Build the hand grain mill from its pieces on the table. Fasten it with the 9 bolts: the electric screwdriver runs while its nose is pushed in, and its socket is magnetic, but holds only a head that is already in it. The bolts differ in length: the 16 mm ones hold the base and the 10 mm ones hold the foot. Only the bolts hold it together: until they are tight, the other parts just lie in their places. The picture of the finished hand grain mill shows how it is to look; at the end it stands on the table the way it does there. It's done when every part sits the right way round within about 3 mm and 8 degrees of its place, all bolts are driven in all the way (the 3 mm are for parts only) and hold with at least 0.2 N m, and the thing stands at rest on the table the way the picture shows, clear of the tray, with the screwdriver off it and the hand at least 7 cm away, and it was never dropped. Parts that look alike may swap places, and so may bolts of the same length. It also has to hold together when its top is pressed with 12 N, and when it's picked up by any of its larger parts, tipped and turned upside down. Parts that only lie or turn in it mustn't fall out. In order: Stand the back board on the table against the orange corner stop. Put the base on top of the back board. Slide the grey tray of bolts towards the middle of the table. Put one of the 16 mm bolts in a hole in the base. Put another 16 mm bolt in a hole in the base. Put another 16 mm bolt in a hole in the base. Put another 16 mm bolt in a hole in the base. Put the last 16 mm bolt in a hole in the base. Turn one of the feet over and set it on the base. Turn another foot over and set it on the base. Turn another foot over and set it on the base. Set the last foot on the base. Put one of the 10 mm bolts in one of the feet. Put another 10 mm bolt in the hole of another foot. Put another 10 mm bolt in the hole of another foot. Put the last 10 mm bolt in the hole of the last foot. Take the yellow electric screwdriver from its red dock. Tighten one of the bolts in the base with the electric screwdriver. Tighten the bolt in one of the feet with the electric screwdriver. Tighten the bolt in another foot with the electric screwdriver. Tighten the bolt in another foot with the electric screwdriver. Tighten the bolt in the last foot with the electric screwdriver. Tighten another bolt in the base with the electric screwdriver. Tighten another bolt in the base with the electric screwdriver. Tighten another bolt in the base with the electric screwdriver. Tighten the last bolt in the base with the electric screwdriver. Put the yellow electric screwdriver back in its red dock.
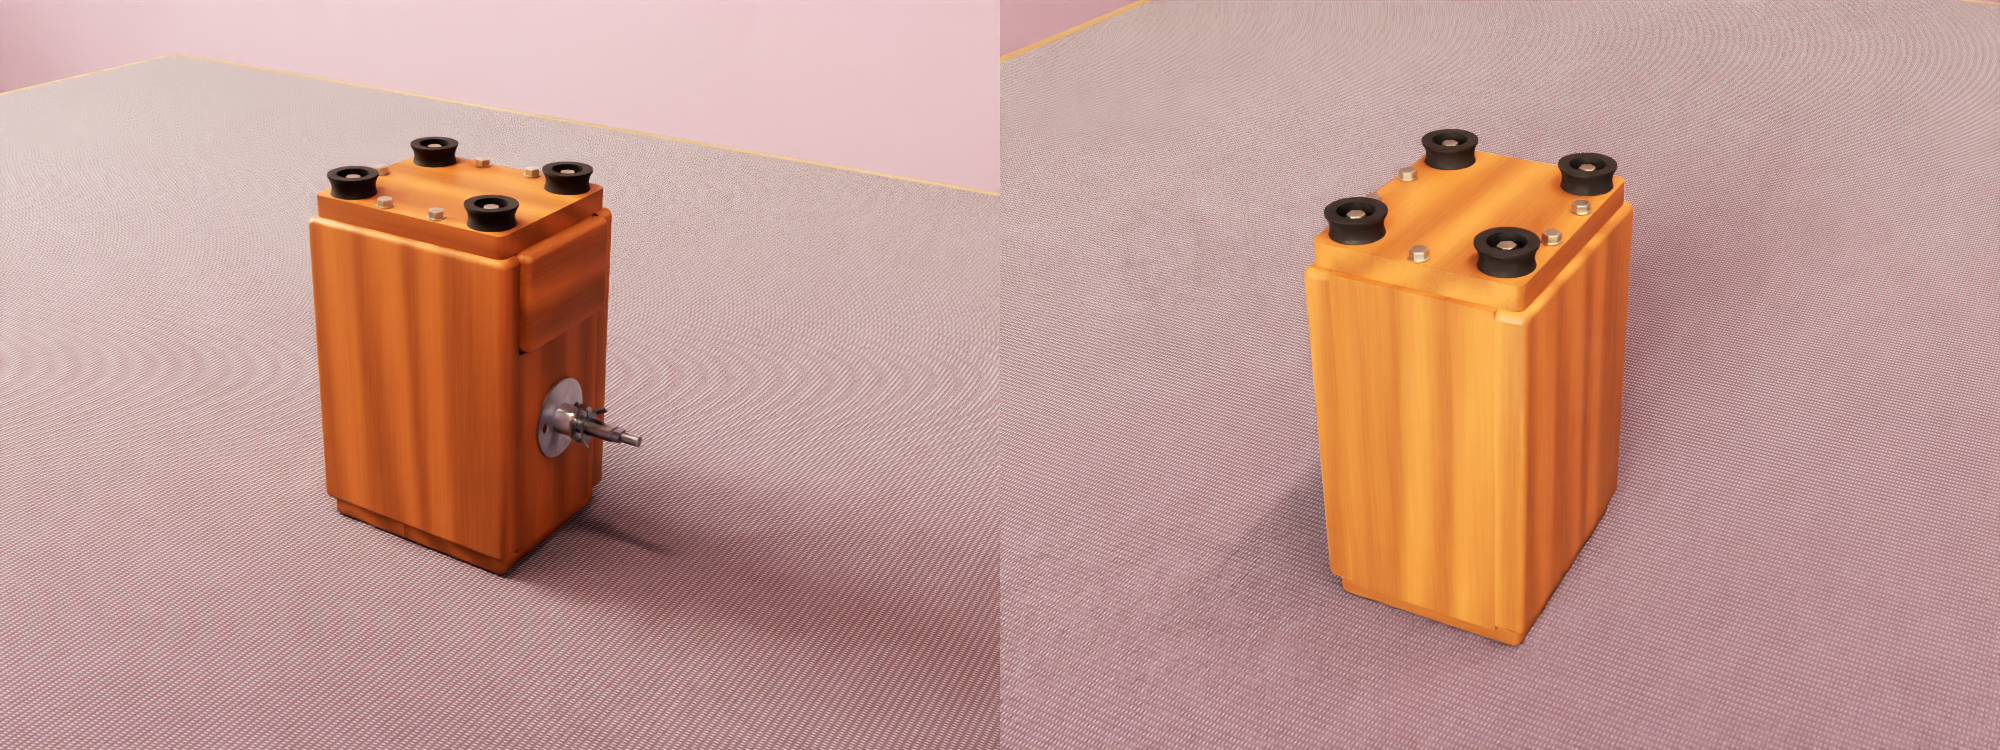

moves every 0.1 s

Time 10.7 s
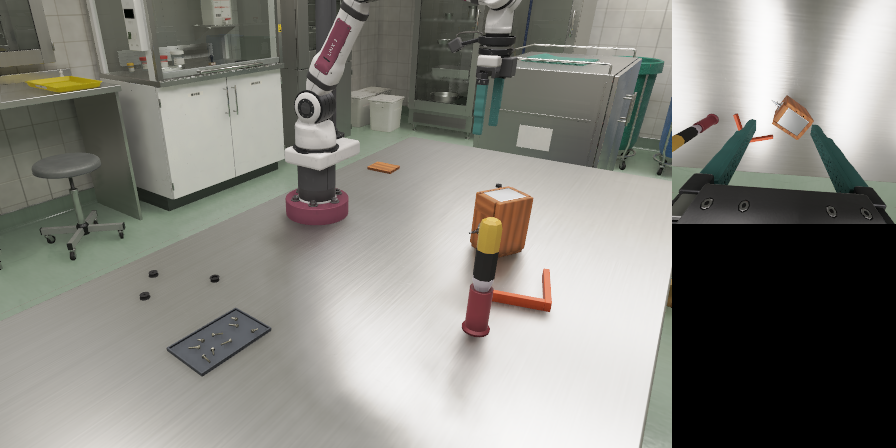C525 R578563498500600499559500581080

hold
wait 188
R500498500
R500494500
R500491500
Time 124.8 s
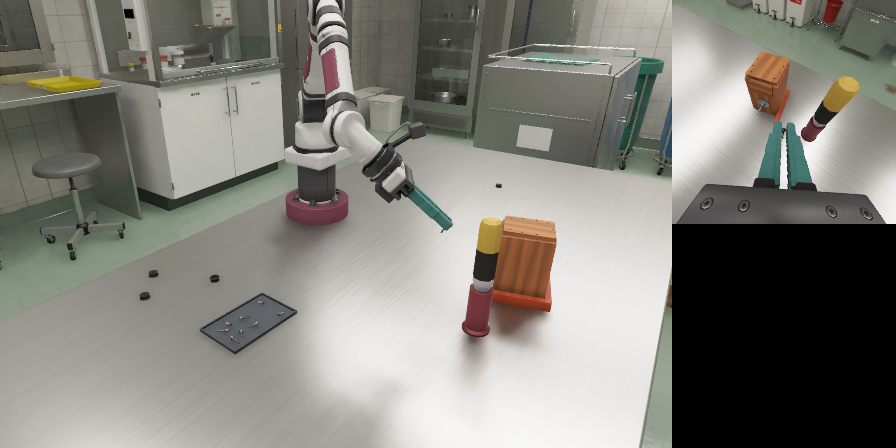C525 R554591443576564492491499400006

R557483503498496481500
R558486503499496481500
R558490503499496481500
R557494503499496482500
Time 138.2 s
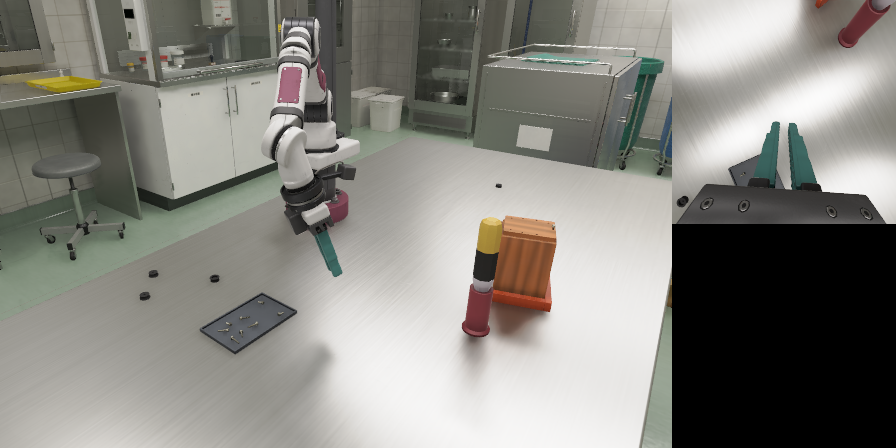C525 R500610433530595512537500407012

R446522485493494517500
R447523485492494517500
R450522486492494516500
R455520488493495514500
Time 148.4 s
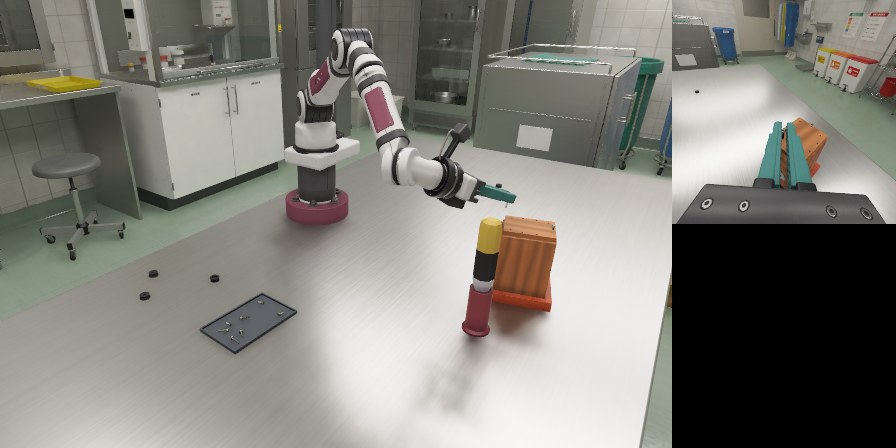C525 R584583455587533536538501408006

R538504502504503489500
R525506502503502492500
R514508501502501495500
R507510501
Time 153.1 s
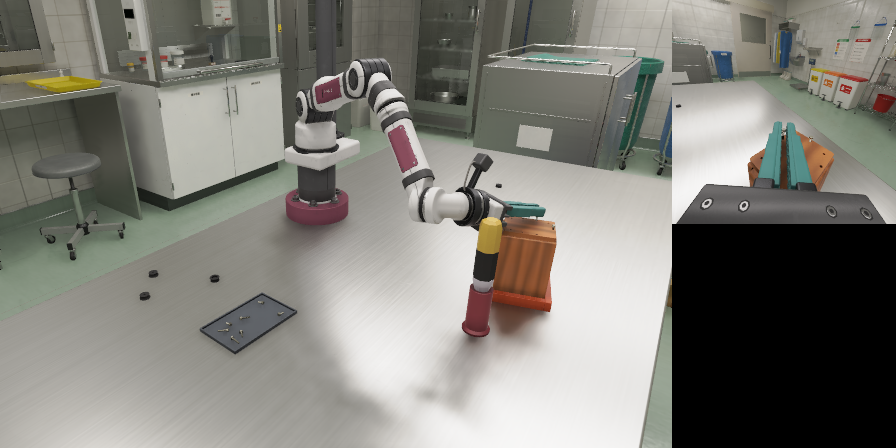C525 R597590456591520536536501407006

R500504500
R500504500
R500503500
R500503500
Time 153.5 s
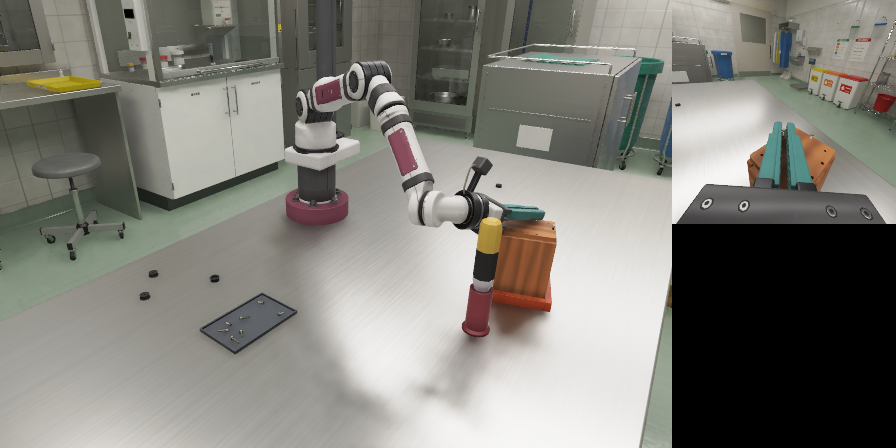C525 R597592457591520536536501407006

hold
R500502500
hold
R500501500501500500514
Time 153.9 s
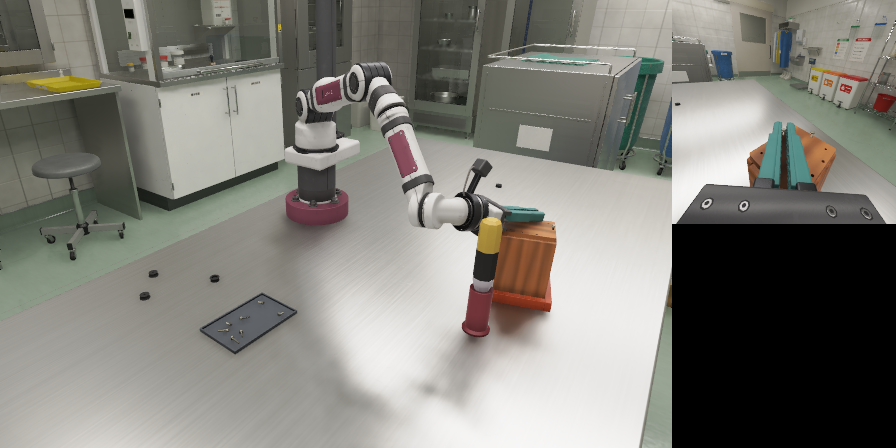C525 R597593457591520536536501407006

R500500500501500500505
hold
hold
hold
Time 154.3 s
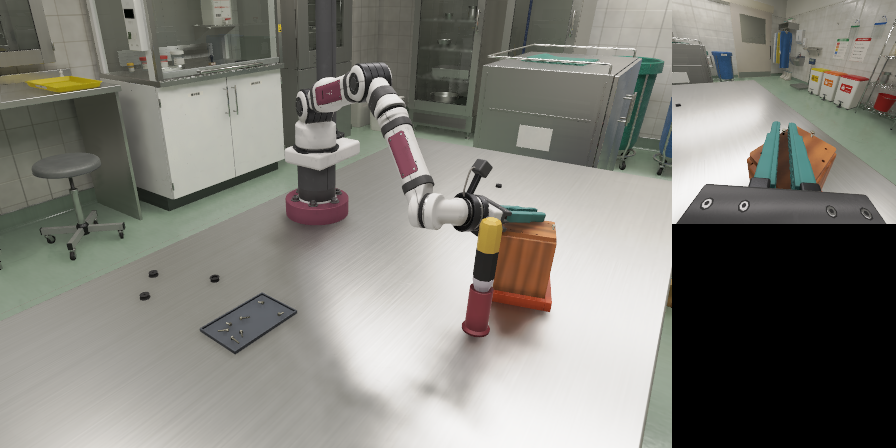C525 R597593457591520536536502407011

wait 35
R500499500
R498496499
R496492499
R494489498
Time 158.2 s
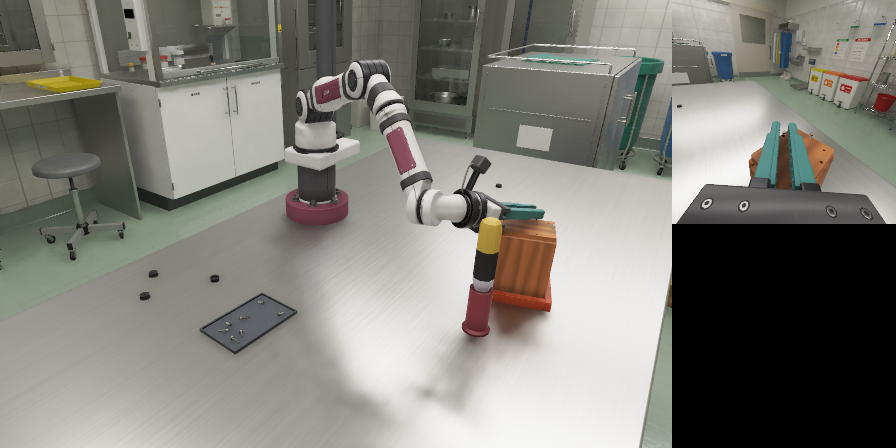C525 R596590456591520536536502407011

R491489499499498501500
R486493502499495502500
R478497505498490504500
R465498510497484506500
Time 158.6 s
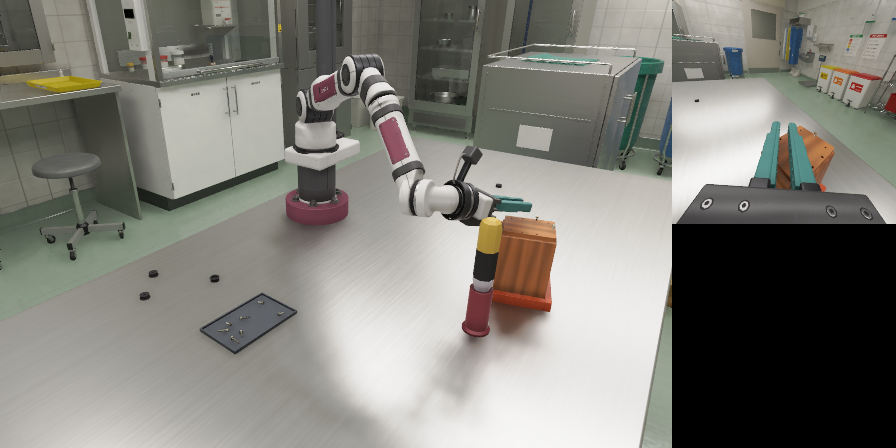C525 R588588458586525544546501411011

R454498514495478508504
R448499516493473509500
R446502516491470510500
R448505514490469509500
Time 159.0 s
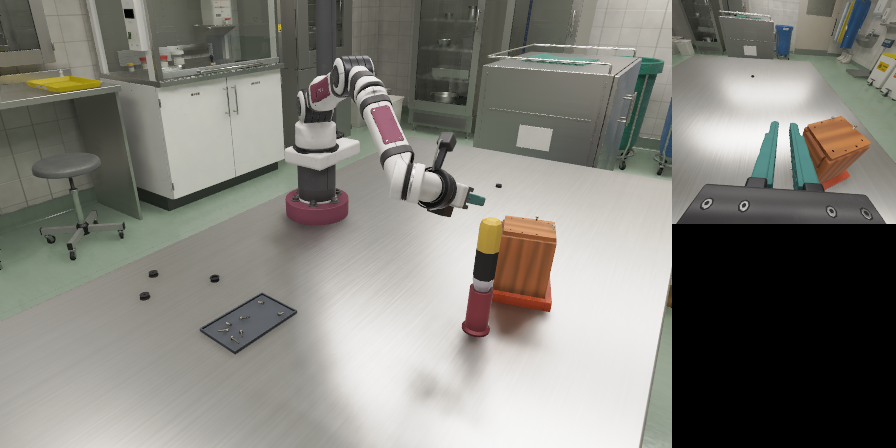C525 R566588464560542569576500434015

R450507511489467508500
R453509506488467507500
R455512502488468506500
R456515498487468505500
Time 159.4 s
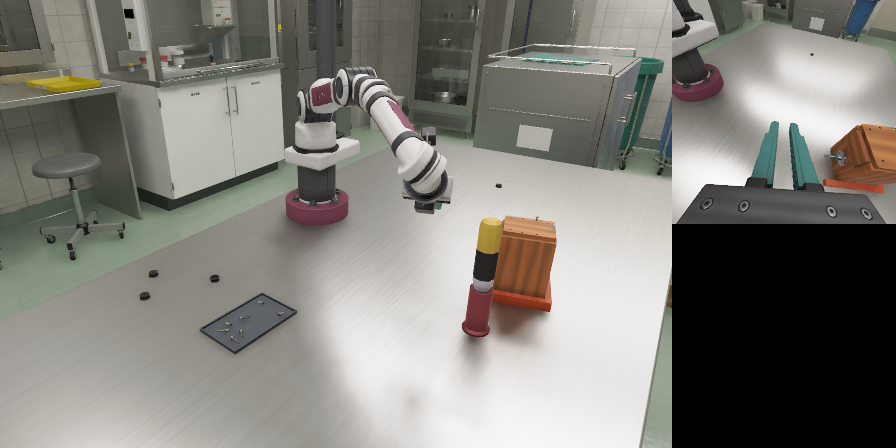C525 R545592466520559578597500475015

R457516493486468503503
R456517490486467501500
R455517487486467500500
R456516485486468498500
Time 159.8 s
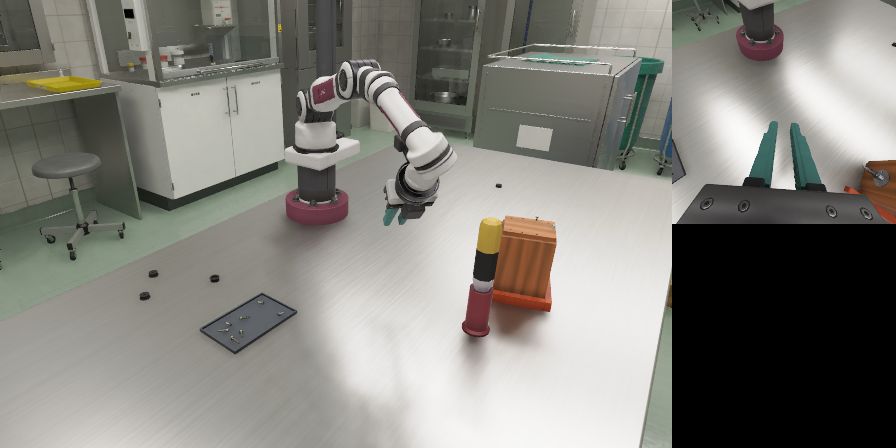C525 R526599462486575565598500521018

R455515484486468497494
R454513482486468495500
R453512480487468493500
R453514479488468492505
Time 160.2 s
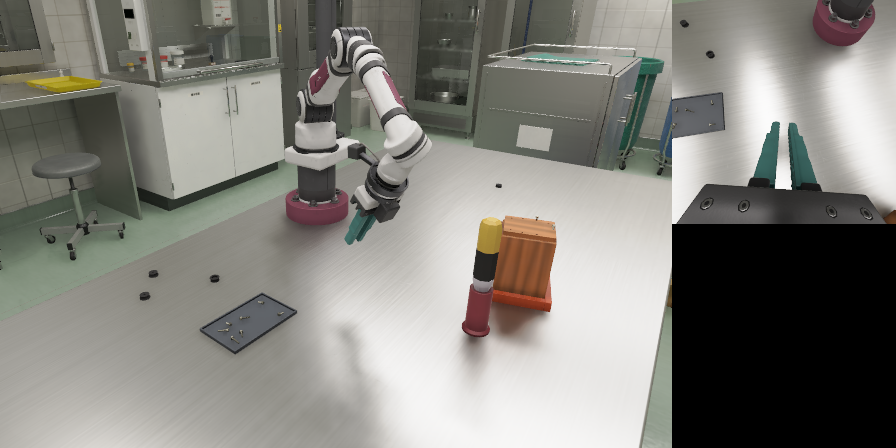C525 R505605454469587539578499563012

R454515479489468491500
R456515479490468490500
R458515479491468488500
R460515478493468487500
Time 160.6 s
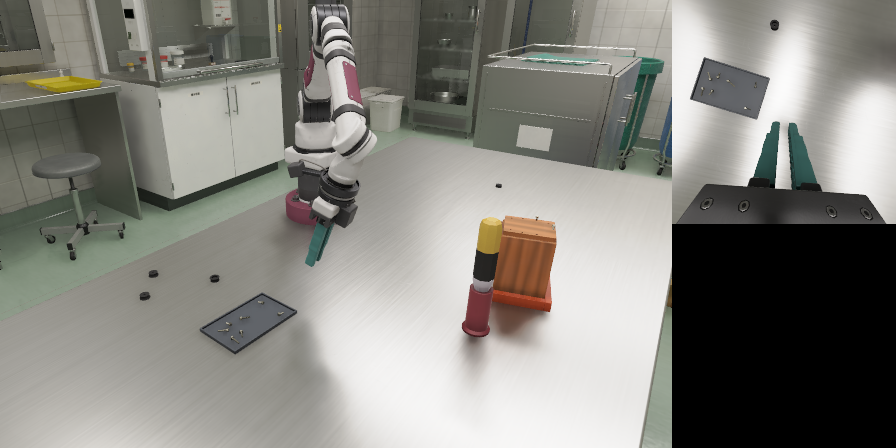C525 R486612446473595513541499591012

R461515477494468487500
R461516476496469487500
R462516476497469487500
R462515477499469487500
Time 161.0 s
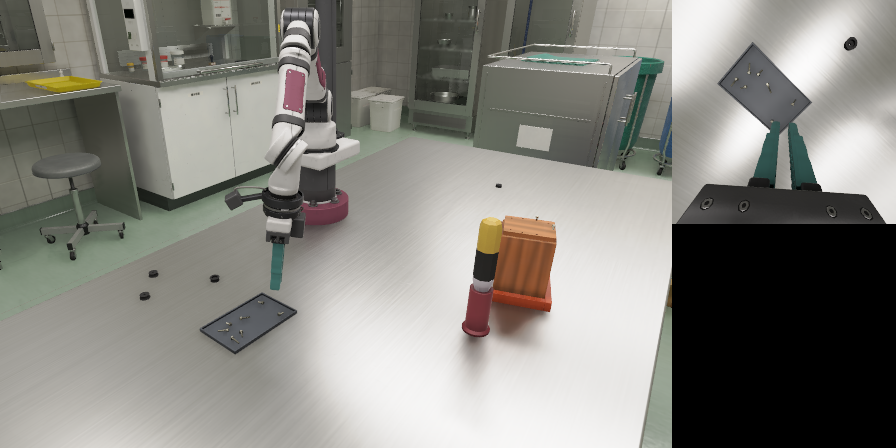C525 R469619436490600501496499600012

R463513479500471487500
R466512482501475489500
R473511486501481492500
R483510491500487495500
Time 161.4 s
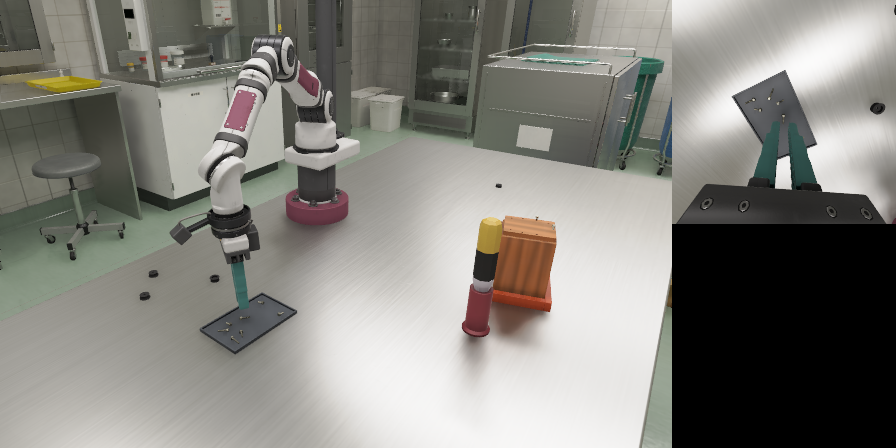C525 R456624429505600503464499593012

R491510495500493497500
R496510498500497499500
R499510499
R500508500
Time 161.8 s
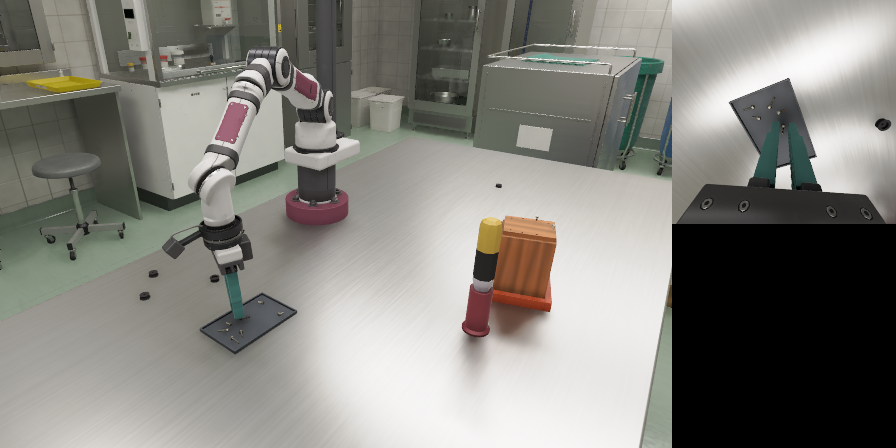C525 R455628428506600503460500591012

R500505500
hold
R500501500
hold
hold
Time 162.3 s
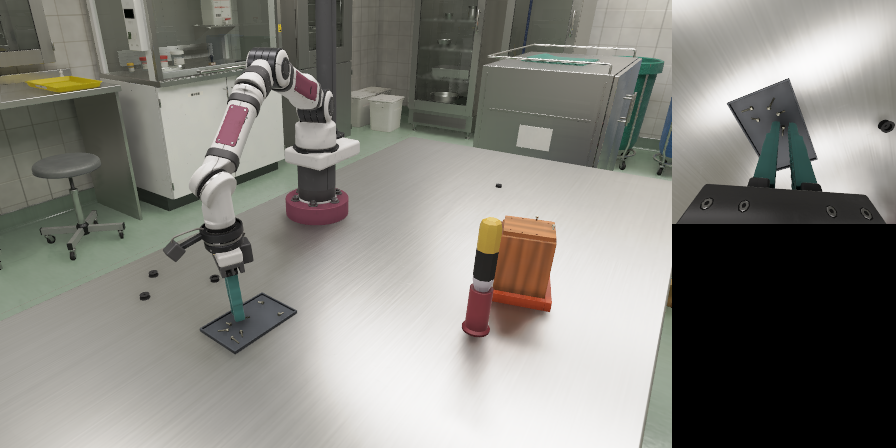C525 R455629428506600503460500592012

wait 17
R500501500
R501502500
R501503500
R501504500
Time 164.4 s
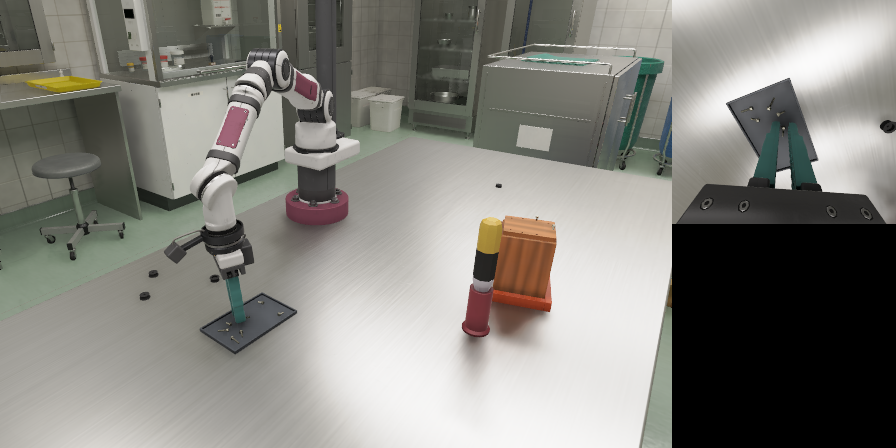C525 R455630428506600503460500592012

R500504500
R500503500
hold
R500500500500500500488
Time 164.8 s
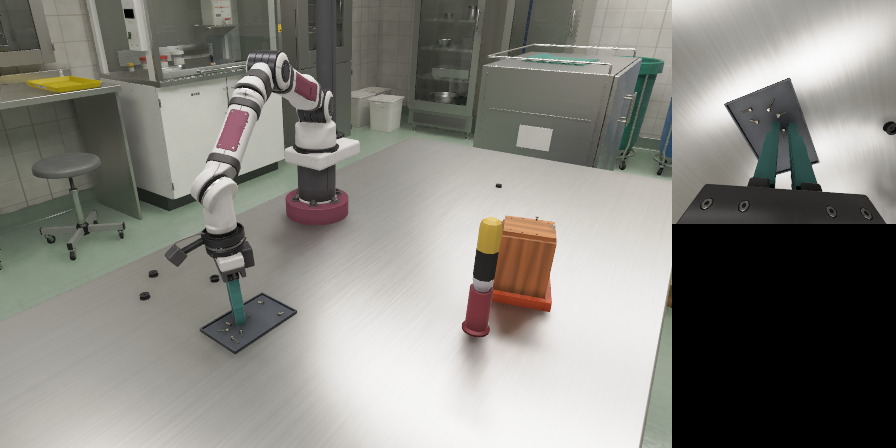C525 R455632428506600503460500592012

hold
hold
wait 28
R500499500
R500496500
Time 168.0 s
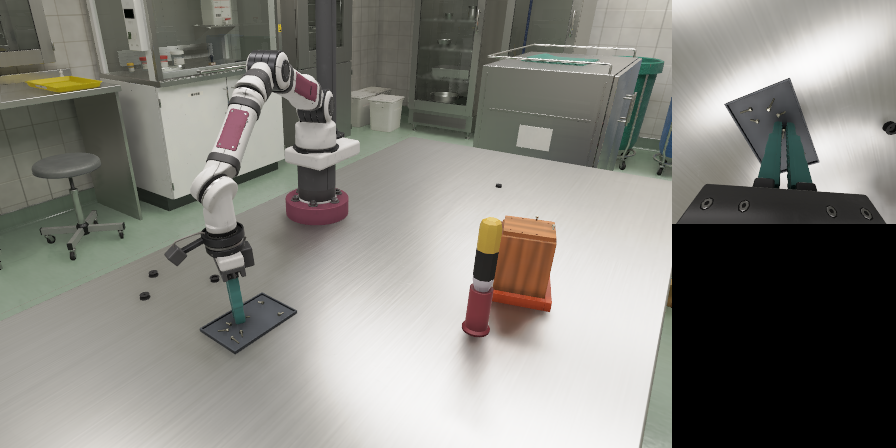C525 R455631428506600503460500592006

R500494500
R501492500
R505491501499499501500
R512491501498497504500
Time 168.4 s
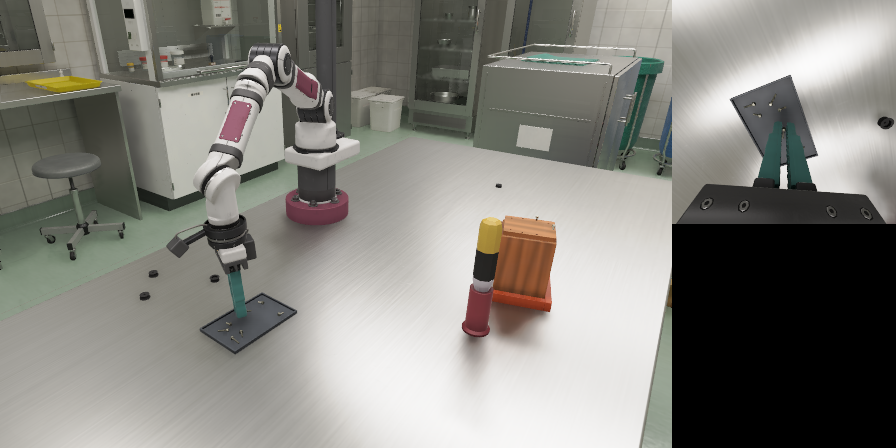C525 R457628428505600502459500591006

R521490501497496506500
R530487502496494509500
R537484502495493511500
R543482503494492512500
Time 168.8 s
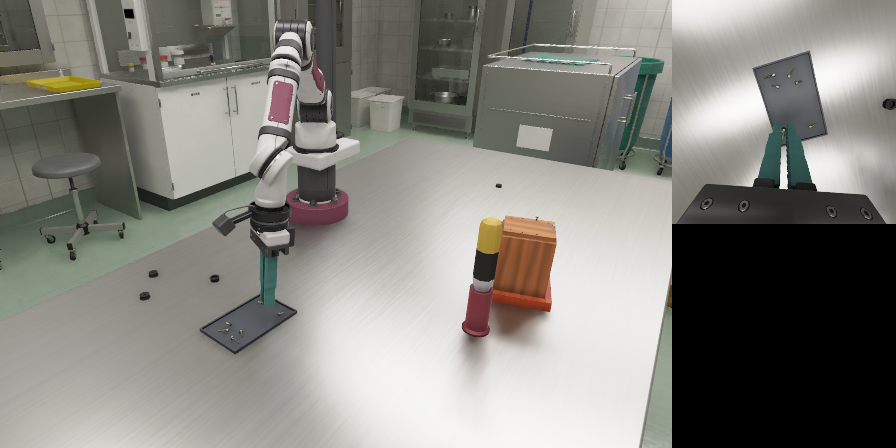C525 R470621429490599494450500587006

R546481504493492512500
R546481505493491512500
R546481504492491512500
R546481503491491512500
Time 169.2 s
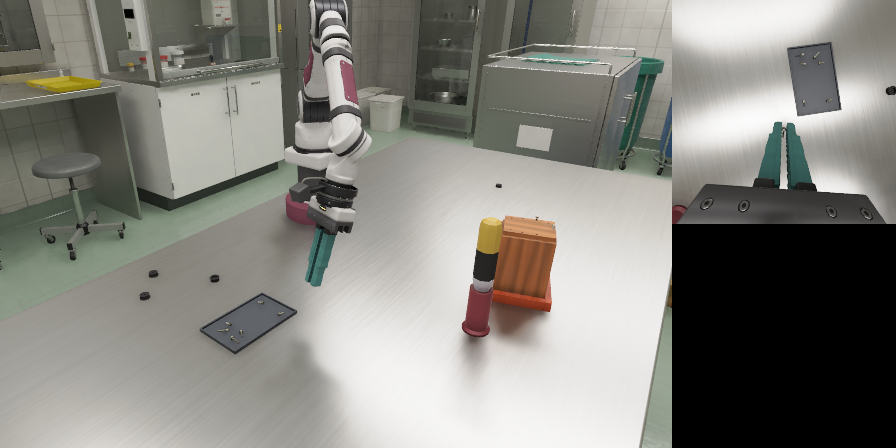C525 R491613430473594479439500579006

R546481504491491512500
R546482505491491511500
R547482505490492511500
R548481504489492511500
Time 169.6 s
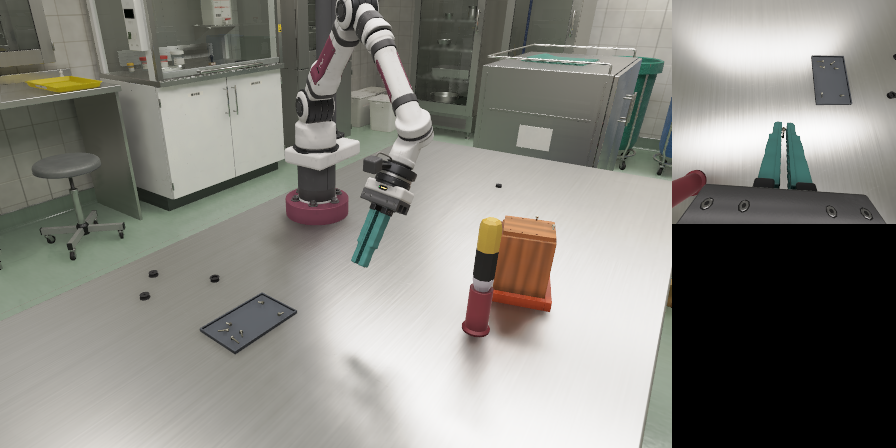C525 R511604432461584462429499571006

R548481505489491510500
R548481506489490510500
R548482506488491510500
R548483506488491509500
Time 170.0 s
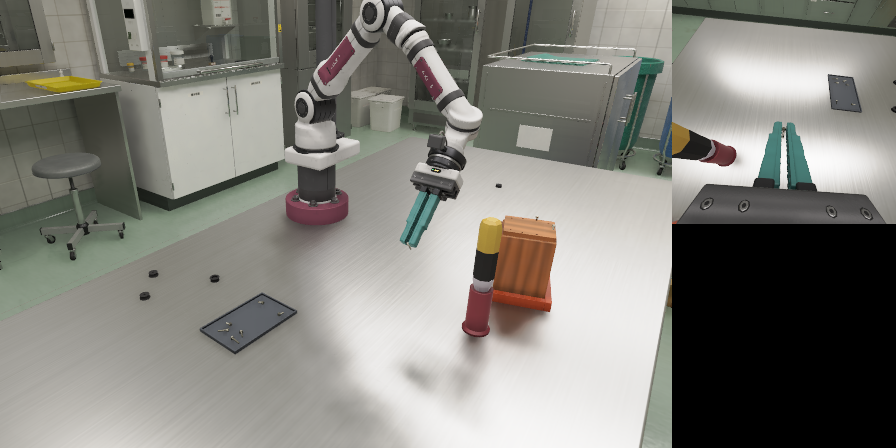C525 R532596435456569442420499560006

R549483506487491509500
R550483506487491509500
R551484506486490509500
R551487506485490508500
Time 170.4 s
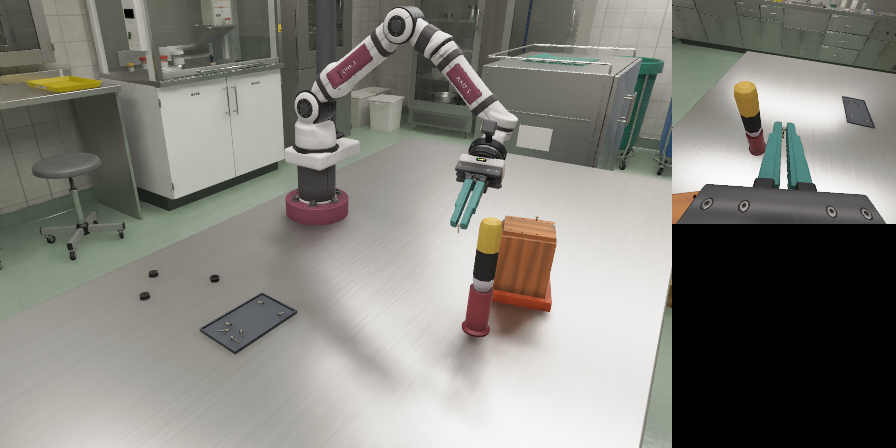C525 R554588437457549424413499549006

R551491506485490508500
R551493508486490507500
R546495509487491506500
R539497509488492505500
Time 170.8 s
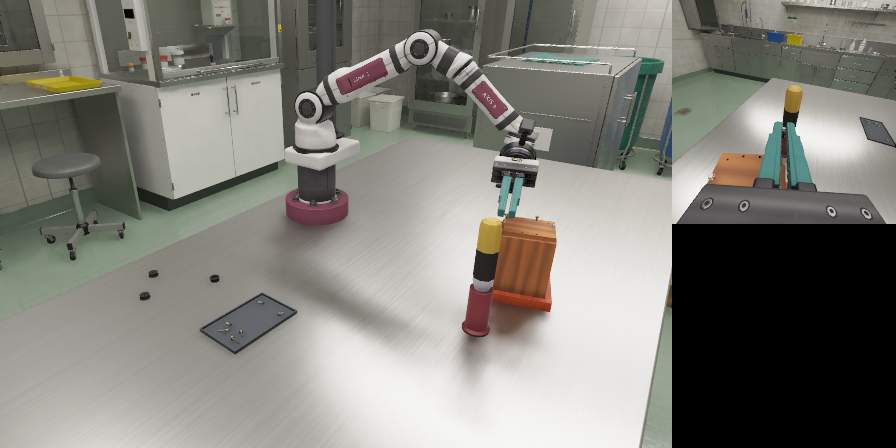C525 R575585441464528411407499537006

R529501507491494504500
R518504505494496502500
R509507502497498501500
R504510500499499501500
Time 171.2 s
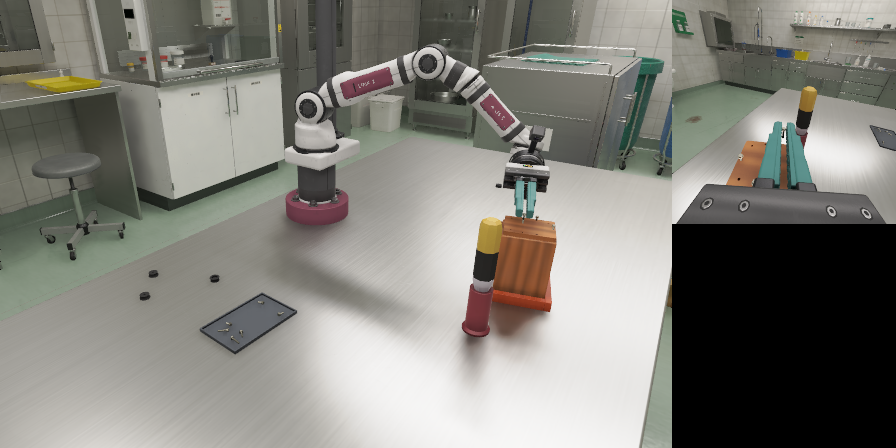C525 R583587443468520408406499533006

R501510499
R500507499
R499505499
hold
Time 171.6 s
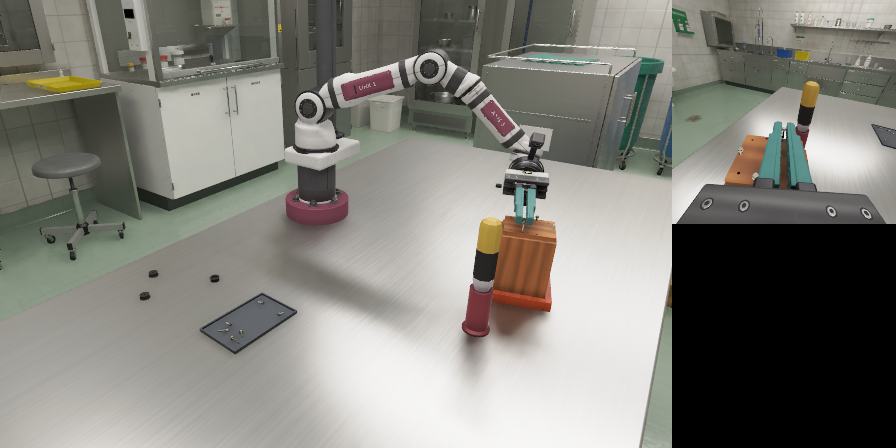C525 R583590443468520407406499533006

hold
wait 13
R501501500
R501503500
R501503500
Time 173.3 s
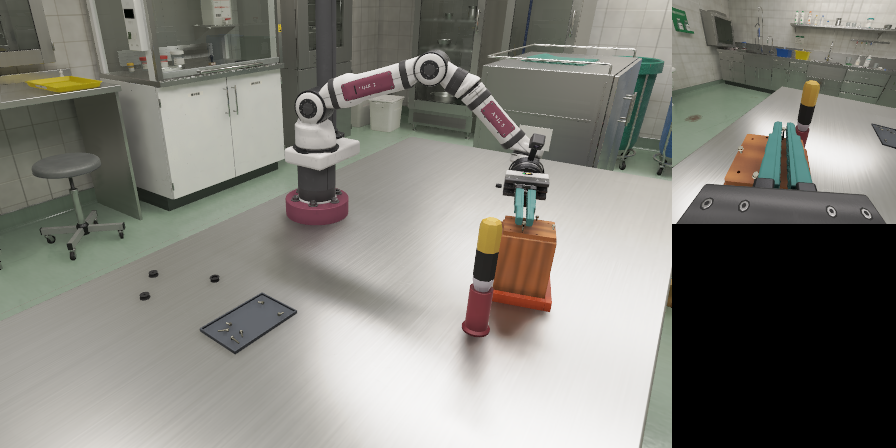C525 R583590443468520408406499533006

R501503500
R500504500
R500504500
R500503500
